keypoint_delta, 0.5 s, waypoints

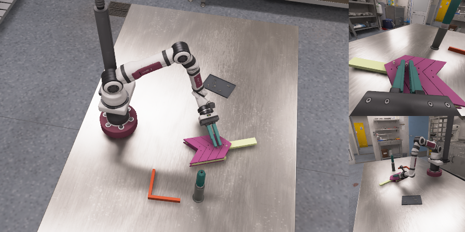R 203 1467 948, 30 35 -89, -95 0 -32, 10. Camera 1514, 1 80 60, 100 -1 0

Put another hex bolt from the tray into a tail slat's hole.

R541400604483597564477589553
